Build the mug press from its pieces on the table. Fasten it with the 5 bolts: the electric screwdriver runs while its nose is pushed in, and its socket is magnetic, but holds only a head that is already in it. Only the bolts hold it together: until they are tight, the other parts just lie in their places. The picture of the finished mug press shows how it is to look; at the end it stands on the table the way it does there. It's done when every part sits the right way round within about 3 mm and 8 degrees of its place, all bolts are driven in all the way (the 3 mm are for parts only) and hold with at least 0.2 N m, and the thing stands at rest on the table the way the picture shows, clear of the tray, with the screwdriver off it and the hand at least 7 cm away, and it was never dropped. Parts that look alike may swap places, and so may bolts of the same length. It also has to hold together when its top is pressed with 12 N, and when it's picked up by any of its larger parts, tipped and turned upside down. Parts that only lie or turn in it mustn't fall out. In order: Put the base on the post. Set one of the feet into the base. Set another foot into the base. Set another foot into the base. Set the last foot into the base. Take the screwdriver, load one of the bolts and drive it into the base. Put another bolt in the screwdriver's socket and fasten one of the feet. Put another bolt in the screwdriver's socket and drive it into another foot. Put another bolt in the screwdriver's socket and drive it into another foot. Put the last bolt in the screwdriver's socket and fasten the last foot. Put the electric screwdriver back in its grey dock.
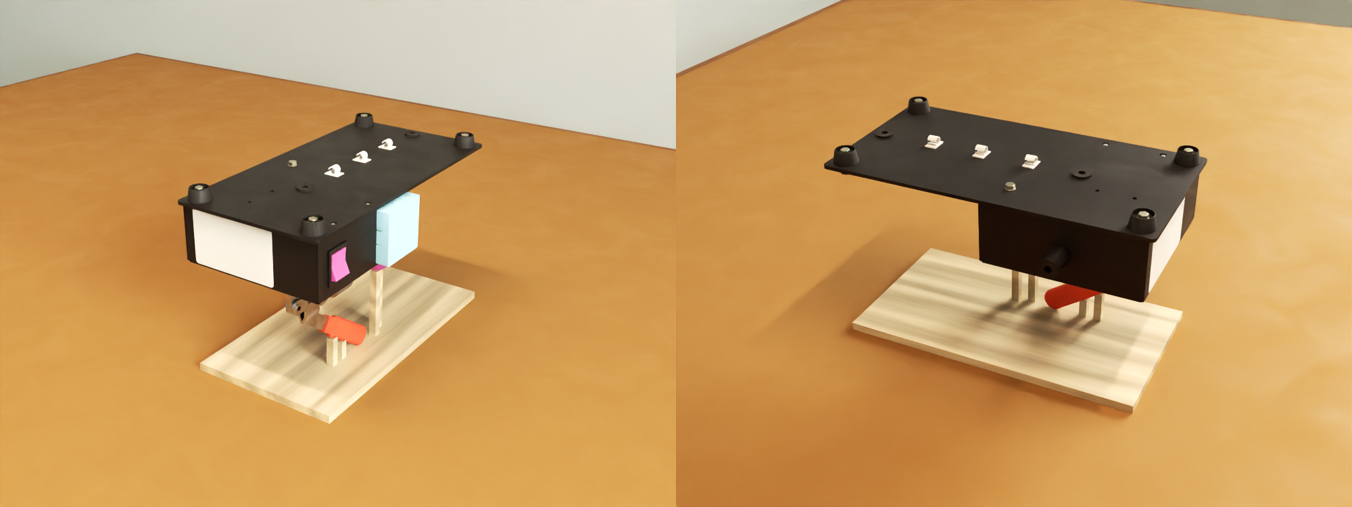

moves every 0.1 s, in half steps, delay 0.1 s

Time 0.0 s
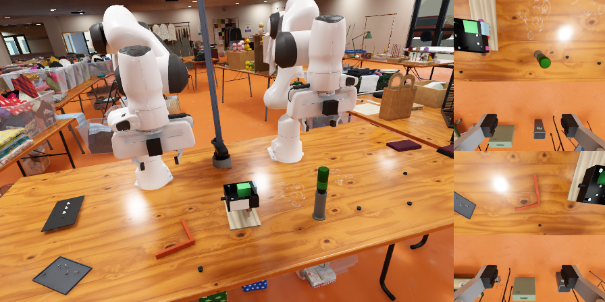C526 R453576394500600500597500525080e406496501 L567568423500600500597500525080e573497541

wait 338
R498502500
R488506500500496500500
R474510500500492500500
R453518499500488500500
R433526500500482500474
R417532502498478500500
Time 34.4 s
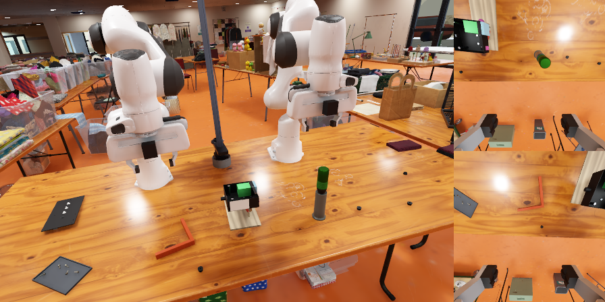C526 R447579394500600500595500530080e404496502 L567568423500600500597500525080e573497541

R410534505498478500500
R404538508500478500500
R405538512500478500500
R406538518498478502500
R408536520498478502500
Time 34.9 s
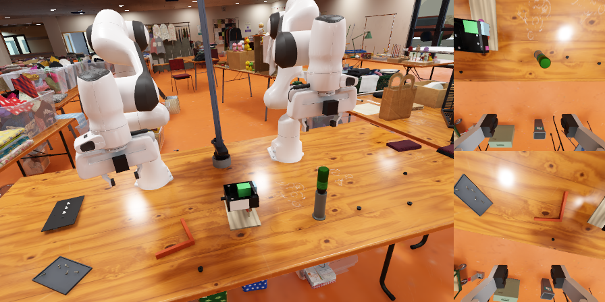C526 R423588395500600500587500550054e400496506 L567568423500600500597500525080e573497541

R406536522498480500500
R405536524500480500500
R407534524500480502500
R409536526500480502500
R409536530498482500500
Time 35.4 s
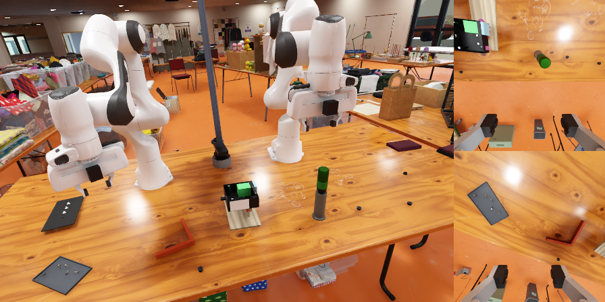C526 R398598401500600499574501567054e396495510 L567568423500600500597500525080e573497541

R410534532498482500500
R410534532498480502500
R410534534500480502500
R411536538500480500500
R413534539500480500500
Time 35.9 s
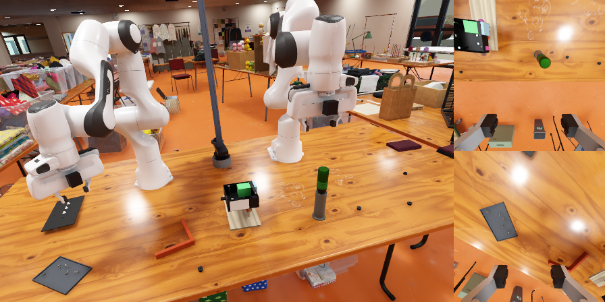C526 R374607410500600498560502580054e392496511 L567568423500600500597500525080e573497541

R413536541500480502500
R415536543498480502500
R416538547498480502500
R414538547500478502500
R416536549500478500500
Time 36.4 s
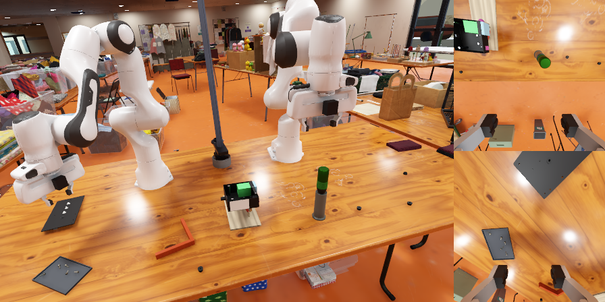C526 R351617421500600497543503590054e389496509 L567568423500600500597500525080e573497541

R419536551498478500500
R423538554498476502500
R428540557500472502500
R430542561500470502500
R435544566500468502500
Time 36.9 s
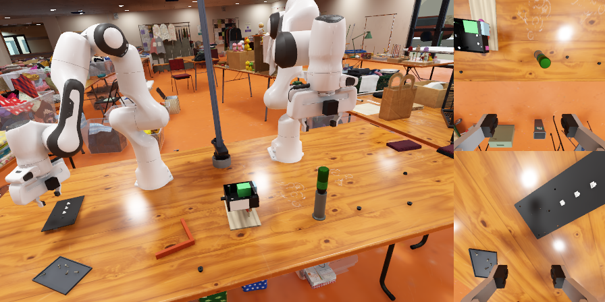C526 R330627435501600496520503598054e386497500 L567568423500600500597500525080e573497541

R448546570500464502500
R464544572498462502500
R482542567498462502500
R495536559500466502500
R504526540502474502500
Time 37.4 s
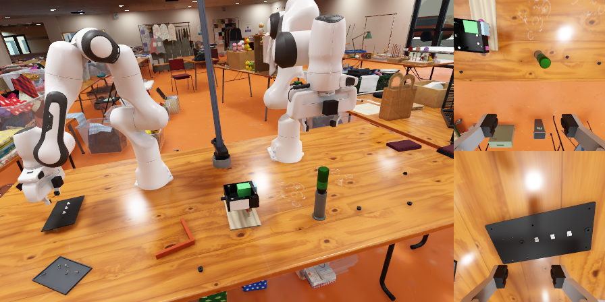C526 R318638454501600495485505599054e383500489 L567568423500600500597500525080e573497541

R506514523500484502500
R505508509
hold
R500500498502500500500
hold
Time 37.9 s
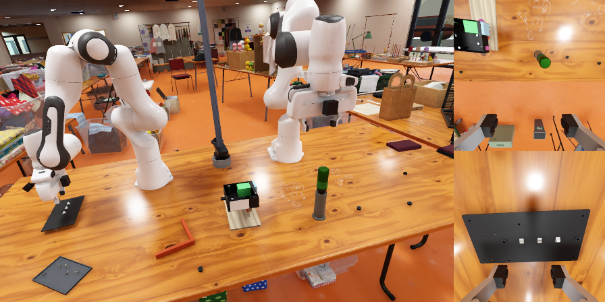C526 R318642460501600495472505596054e381501488 L567568423500600500597500525080e573497541

R500500500
hold
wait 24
R500506500
R498514500500498500500
R498528500500496500500
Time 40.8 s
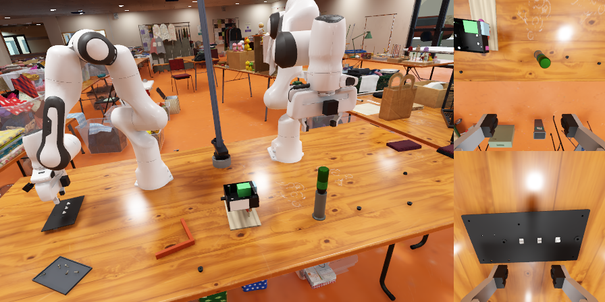C526 R318642460501600496472505596054e381501487 L567568423500600500597500525080e573497541

R500540498498496500500
R502548500500496500500
R500544500500496500500
R500536500e467522481
R500526498
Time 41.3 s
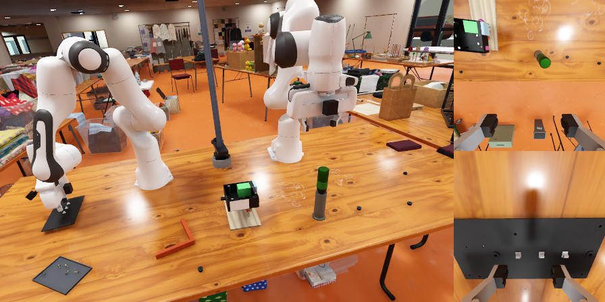C526 R318653460502600495468505595054e375507476 L567568423500600500597500525080e573497541

R500516500
R500510500e484506502
R498504500
hold
hold
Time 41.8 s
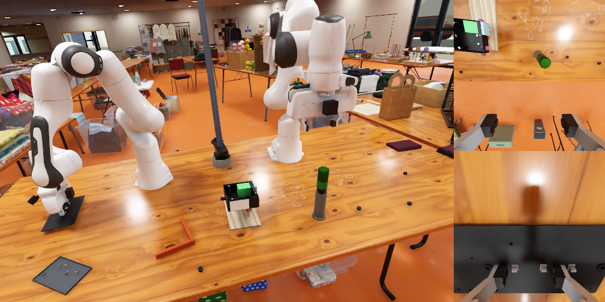C526 R318657460502600495468505595054e370510476 L567568423500600500597500525080e573497541

R500500500500500500460
R500500500500500500460
R500500500500500500460
R500500500500500500490
R500500500500500500490
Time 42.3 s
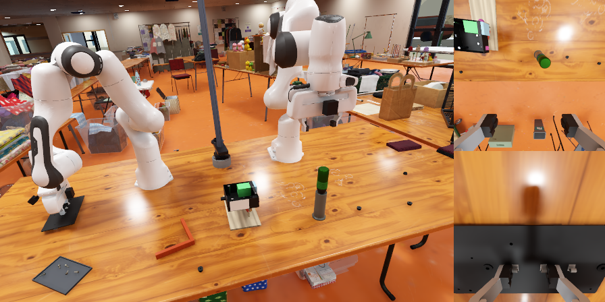C526 R318657459501600495468505595042e370510476 L567568423500600500597500525080e573497541

R500500500500500500490
hold
hold
hold
hold
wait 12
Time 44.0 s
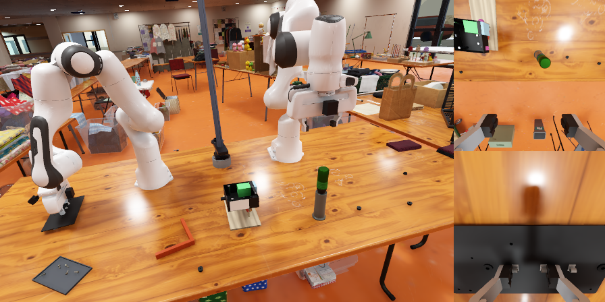C526 R318657459501600495468505595042e370510476 L567568423500600500597500525080e573497541

hold
hold
hold
hold
hold
hold
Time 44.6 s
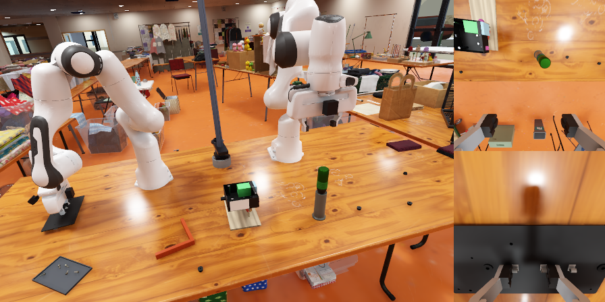C526 R318657459501600495468505595042e370510476 L567568423500600500597500525080e573497541

hold
hold
hold
hold
hold
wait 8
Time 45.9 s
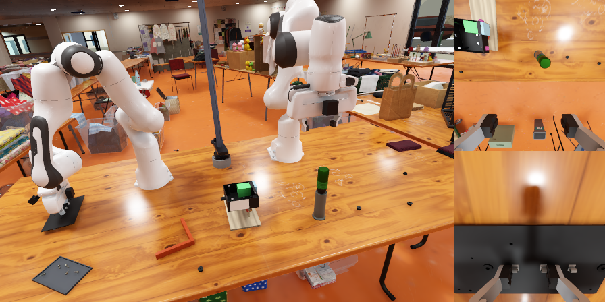C526 R318657459501600495468505595042e370510476 L567568423500600500597500525080e573497541

hold
hold
hold
hold
hold
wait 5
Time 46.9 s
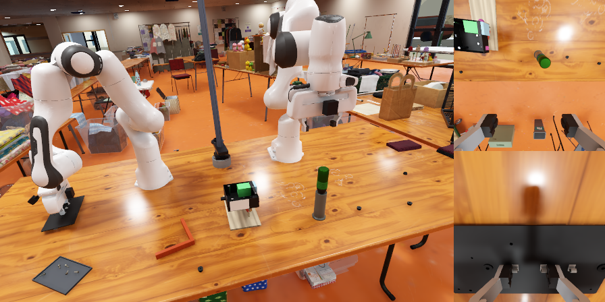C526 R318657459501600495468505595042e370510476 L567568423500600500597500525080e573497541

hold
hold
hold
hold
hold
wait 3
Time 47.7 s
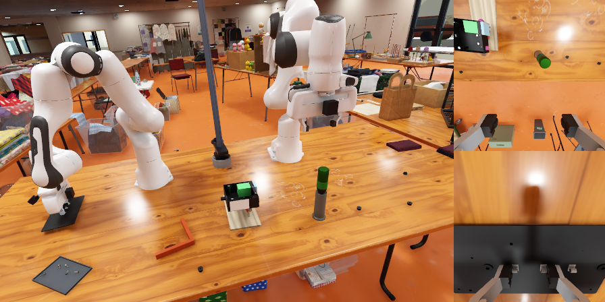C526 R318657459501600495468505595042e370510476 L567568423500600500597500525080e573497541

hold
hold
hold
hold
hold
hold
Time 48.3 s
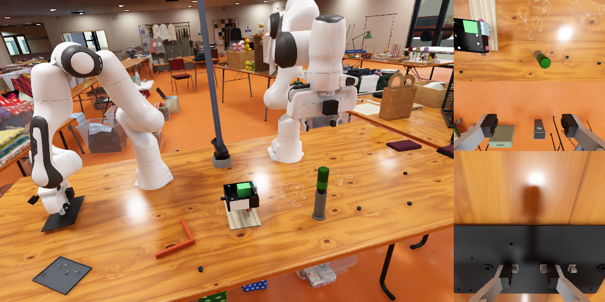C526 R318657459501600495468505595042e370510476 L567568423500600500597500525080e573497541

hold
hold
hold
hold
hold
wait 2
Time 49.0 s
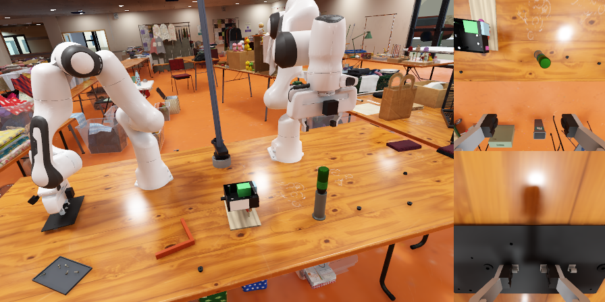C526 R318657459501600495468505595042e370510476 L567568423500600500597500525080e573497541

hold
hold
hold
hold
hold
hold
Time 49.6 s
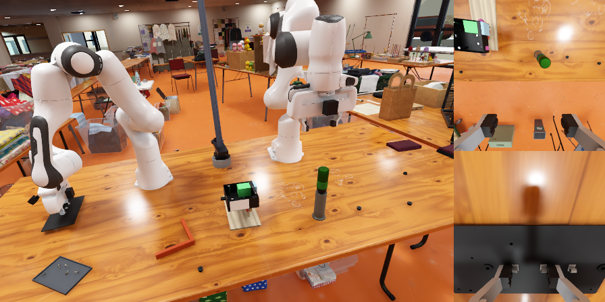C526 R318657459501600495468505595042e370510476 L567568423500600500597500525080e573497541

hold
hold
hold
hold
hold
hold
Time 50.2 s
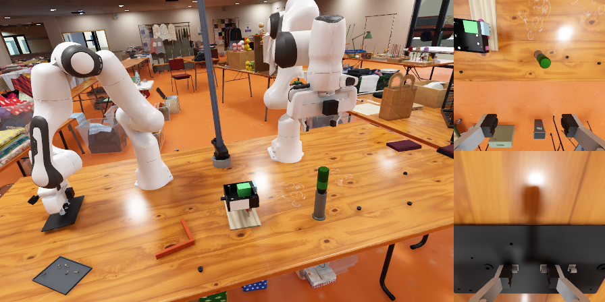C526 R318657459501600495468505595042e370510476 L567568423500600500597500525080e573497541

hold
hold
hold
hold
hold
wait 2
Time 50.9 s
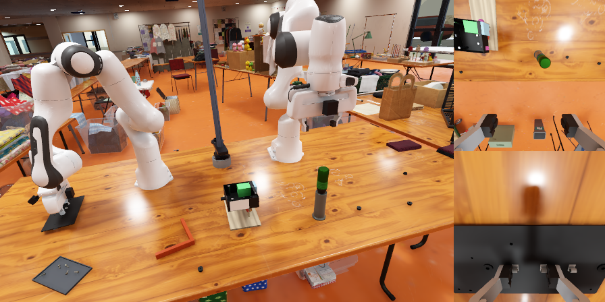C526 R318657459501600495468505595042e370510476 L567568423500600500597500525080e573497541

hold
hold
hold
hold
hold
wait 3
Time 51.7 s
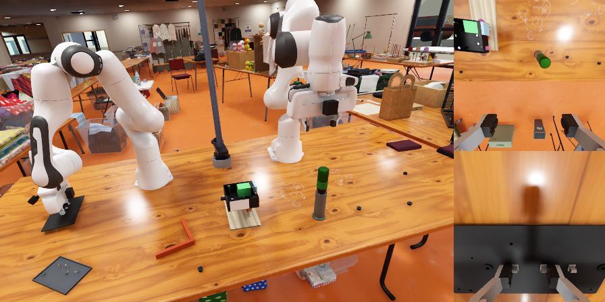C526 R318657459501600495468505595042e370510476 L567568423500600500597500525080e573497541

hold
hold
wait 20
L500502500
R500496500e498496510 L506508499500506500500
R500490500 L514518500500516500460
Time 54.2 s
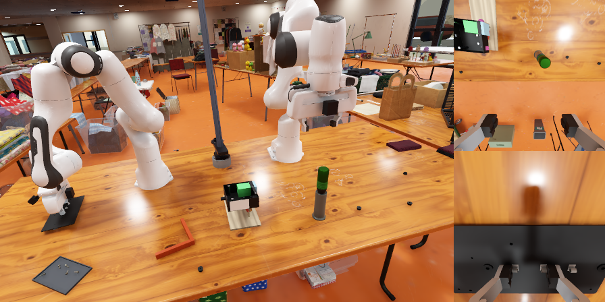C526 R318657459501600495468505595042e370510476 L567568423500600500597500525080e573497541

R501478496 L526536500500528500460
R501466490e519478532 L536554499500538500460
R500454476 L549570501500548500460
R504448459500502498500 L555576504500554500469
R515444439500504500500 L559580505500554500500
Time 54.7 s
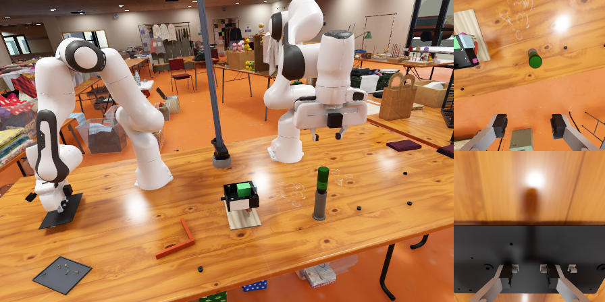C526 R319651457502600496468504595042e373506481 L575579423500600501600500495048e574497539

R528448431500504500500 L560580507498552500500
R546448430498502500500 L560578511498552500500
R561450436498502500500 L559578513498554500500
R574454442498504500500 L559578515500552500500
R583456449 L557578518500552498500
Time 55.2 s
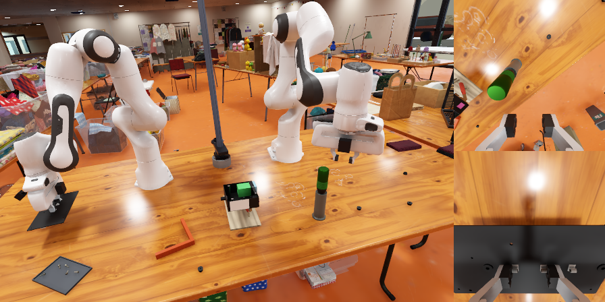C526 R328638440501600497472504596042e384500489 L591601425500600500584500447032e577499532

R591460456500502498500 L557578518498554498500
R593462462500502498500 L558580520498554500500
R597464469500502498500 L556580522500552500500
R597464471 L552580525500550500500
R597468475500502498500 L549580527500540500500
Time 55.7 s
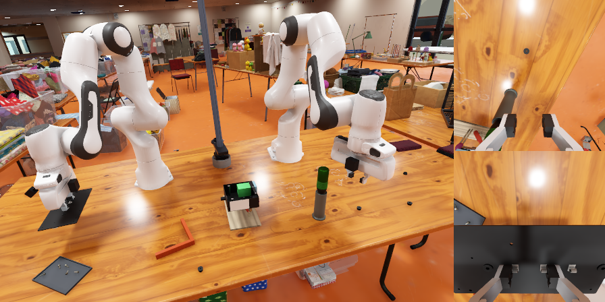C526 R352628429500600497475503597042e391496502 L606622430500600500548501412032e582503523

R600470477 L543582530500528498500
R600470479500502498500 L533574531498516498500
R602472481 L525564531498508500500
R605472484500502498500 L515546522
R607474486 L506528515
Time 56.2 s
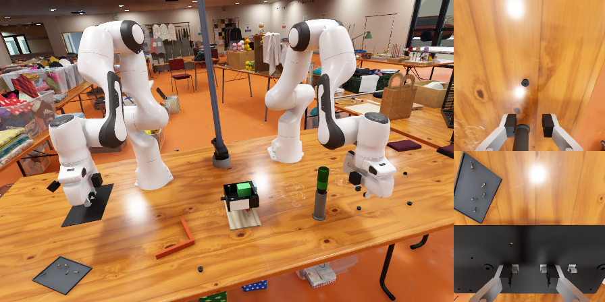C526 R378621423500600498477502597042e396495512 L616642438500600500524500403032e589508514

R605476488500500498500 L501512508
R605478488500500498500
R604478491500502498500
R604476493
R604478495500502498500
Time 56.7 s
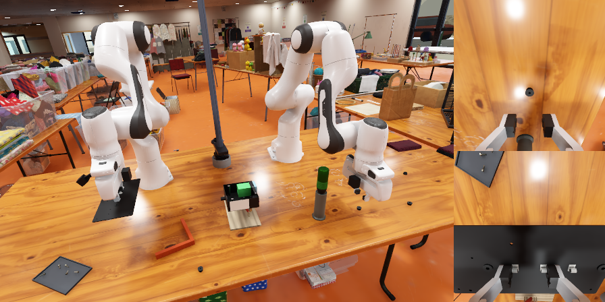C526 R406615420500600498480502598042e400496516 L617646440500600500525500403032e590510512

R605478497
R605480500502500498500
R606482502502500498500
R608484504500502498500
R610484506500502498500
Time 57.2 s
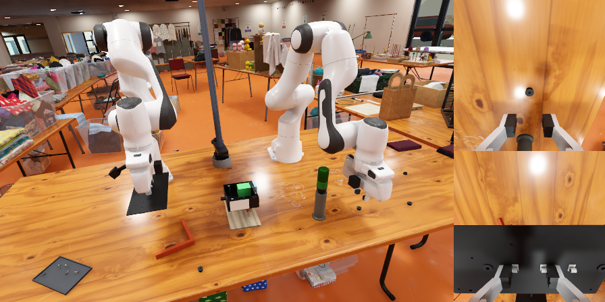C526 R434610420499600499482501598042e402495515 L617646440500600500525500403032e590510512

R610484508
R609486510502500498500
R607486512502502498500
R605486515
R606488519500500498500
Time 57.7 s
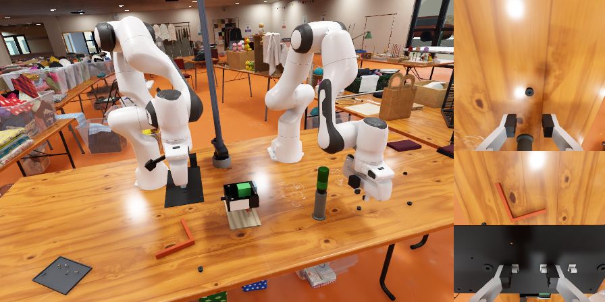C526 R462607423499600500484500599042e407496509 L617646440500600500525500403032e590510512

R604490521500500498500
R605492525
R603492529500500498500
R598496536
R593500543
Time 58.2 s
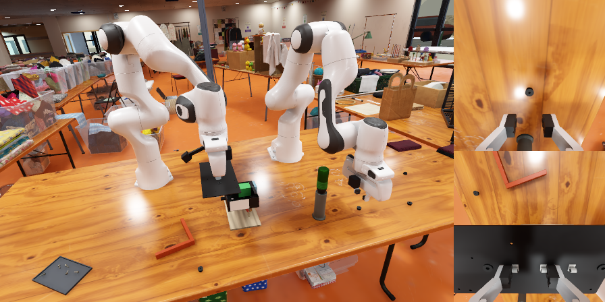C526 R490605429499600500485500599042e414497501 L617646440500600500525500403032e590510512

R585504554
R574504564
R554506567
R536508563
R520506550
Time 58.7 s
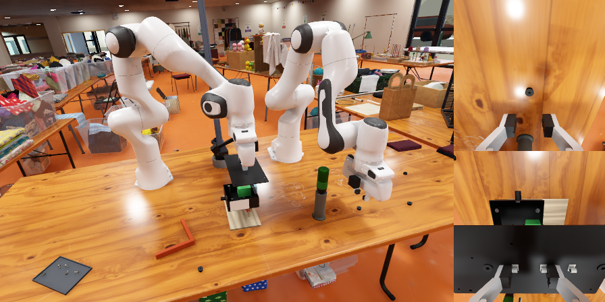C526 R511607444500600499485501599042e420499496 L617646440500600500525500403032e590510512

R509502533
R502500516
hold
hold
hold
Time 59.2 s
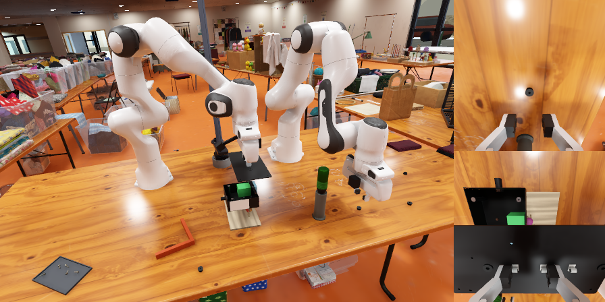C526 R513608452500600500485500599042e420499498 L617646440500600500525500403032e590510512

hold
hold
R500496500
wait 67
R496500499 L500504500
R492504499500502500500 L500512500
R483512496 L502524500
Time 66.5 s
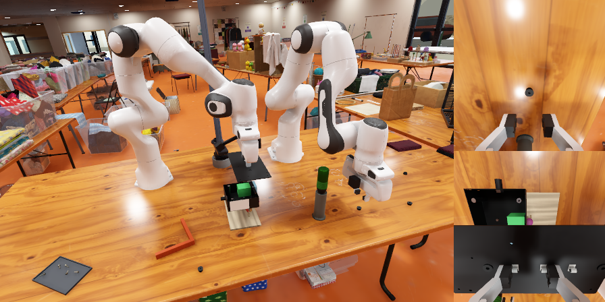C526 R513609451500600500485500599042e420499498 L617646440500600500525500403032e590510512

R475520496 L502536500
R467528495 L500542500
R465530495 L500542500
R469530497 L502534500
R477528497 L500524500
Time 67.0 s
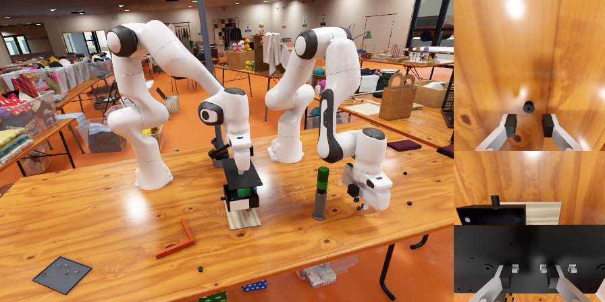C526 R505616450500600500486500599042e420499498 L618656440500600500525500403032e593515506

R488526498 L500514500
R496522499 L500508500
R498516500
R500508500500500500500
R500502500
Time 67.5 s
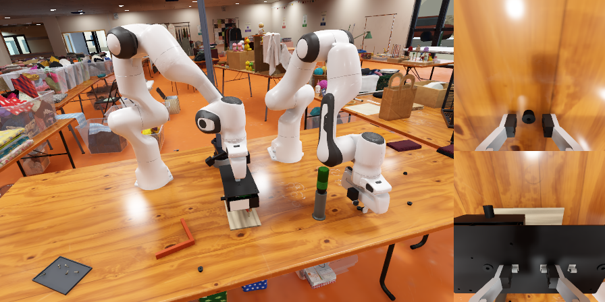C526 R503622450500600500486500599042e421500495 L618659440500600500525500403032e594517503

hold
L498500500500500500481
hold
L500500500
hold
L500500500500500500495
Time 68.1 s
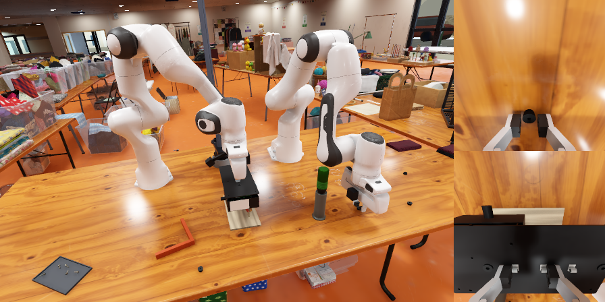C526 R503623450500600500486500599042e421500494 L617659440500600500525500403016e594517503

L500500500
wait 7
R502498500
R502500500
R502504500
R502506500
R500508500
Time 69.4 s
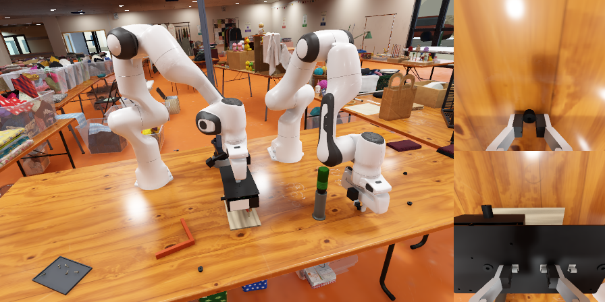C526 R503623450500600500486500599042e422500494 L617659440500600500525500403016e594517503

R500508500
R500508500
R500504500
R500502500
hold
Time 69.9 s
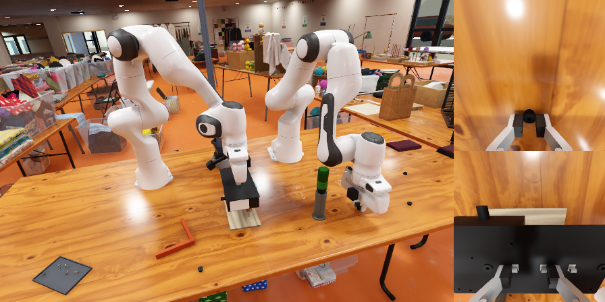C526 R503626450500600500486500599042e423501492 L617659440500600500525500403016e594517503

R500502500
R500502500
R500502500
R500502500
R500498500500500500500
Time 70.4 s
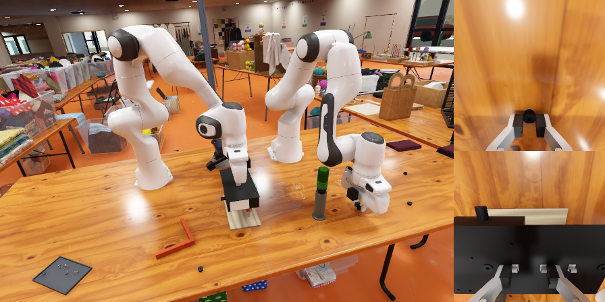C526 R503627450500600500486500599042e423501491 L617659440500600500525500403016e594517503

hold
hold
hold
hold
hold
hold
hold
hold
hold
hold
hold
hold
hold
hold
hold
hold
hold
hold
R500498500
R498500500
hold
R498500500
hold
hold
hold
hold
hold
hold
hold
R500500500
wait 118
R500502500502500500515
R500502500502500500512
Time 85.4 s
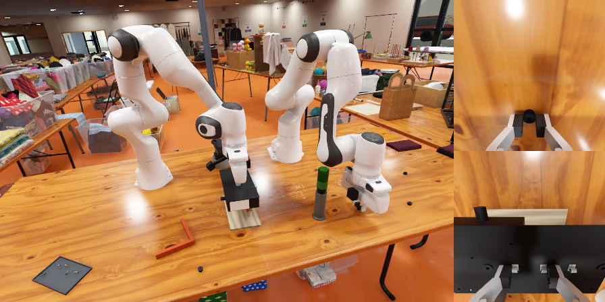C526 R503627450500600500486500599042e423501491 L617659440500600500525500403016e594517503

hold
R500502500
hold
R500496500 L500494500
R500492500 L500486500
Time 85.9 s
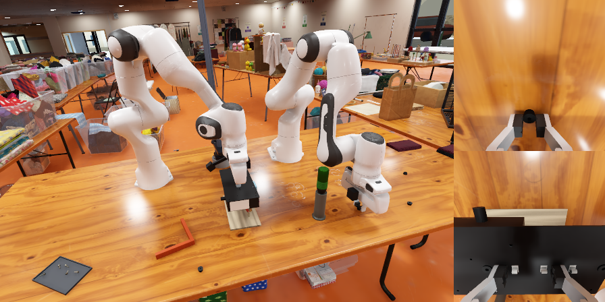C526 R503627450500600500486500599054e423501491 L617659440500600500525500403016e594517503

R500482500502502500500 L500470502497500507500
R500474500506504497500 L499454504496500517500
R500464500513512490500 L493434507492500529500
R496462501522518485464 L481420511492500540500
R494458501531526479500 L470410515490500544500
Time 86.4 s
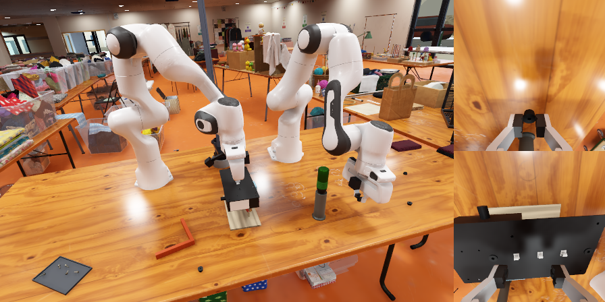C526 R503621450505600507492493599054e421500495 L616647441486599496524499403016e597512512

R490456499539532476500 L456408515489500546500
R488452498543534473500 L444412514489500546500
R483452496544534471500 L436418516490500544500
R481450497544534469500 L429422513492500542500
R479450495544534469500 L425426511491500538500
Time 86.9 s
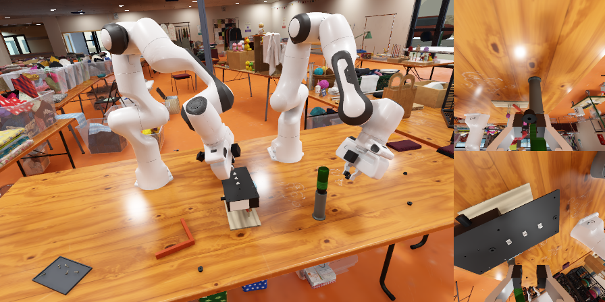C526 R499609450534587536514457589018e415497502 L603625445450585486525499403016e591502529

R479450495544536471500 L419432512491502536500
R479452493544536471500 L415434513491502536500
R481454493544534471500 L411438511493500535500
R481458493544534471500 L410440509493500535500
R485462494546534471500 L408444510493502533500
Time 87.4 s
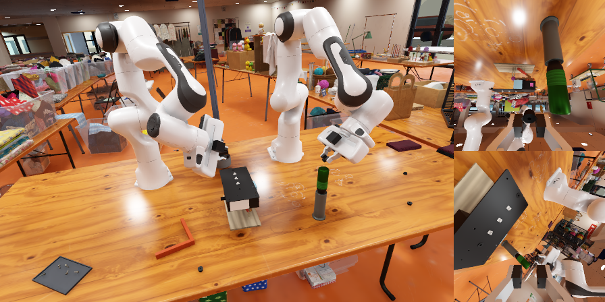C526 R495596449568555548522422559018e409496506 L581607448426565481525500403016e579497539

R489464496546534471500 L408446510491502534500
R495468497544534471500 L404450510491500534500
R502474498544534471500 L402452511491500534500
R506482499540532472500 L402454509491500534500
R506490499535528477500 L402458509491500536500
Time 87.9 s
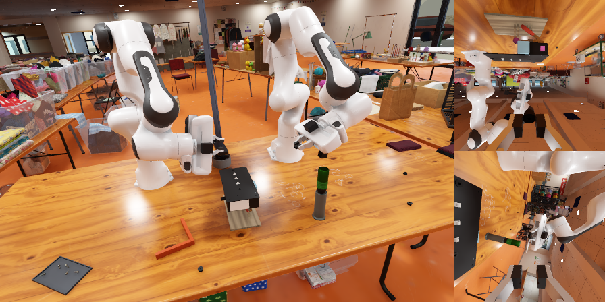C526 R494587447592516536510402517018e407496506 L556594451411539477525500403016e569496547

R506494501526520484500 L402462509493502535500
R506498501515512490500 L402464507493502533500
R504498501507506495500 L400470505493500531500
L397474503492500529500
L397482501495500521500
